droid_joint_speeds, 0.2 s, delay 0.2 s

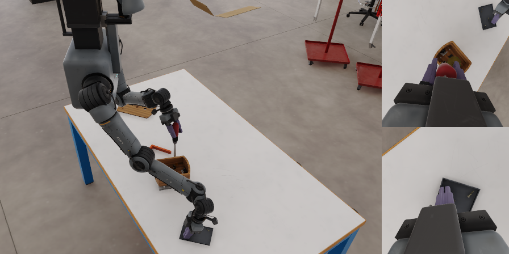R joints 27 12 12 38 44 -84 109, 412 -488 779, -35 -6 -93, -18 98 0, 2. L joints 4 3 -48 121 14 -94 -7, 377 -59 1050, 35 -30 -89, -67 -74 -1, 39. Torso joints 568. Base. Camera 326 -1477 2277, 7 76 -64, 100 -7 3

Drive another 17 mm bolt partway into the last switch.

[-0.10, 0.02, -0.14, 0.26, 0.18, -0.20, -0.13, 1.00, 0.00, 0.00, 0.00, 0.00, 0.00, 0.00, 0.00, 1.00, 0.000, 0.000, 0.000, 0.00]
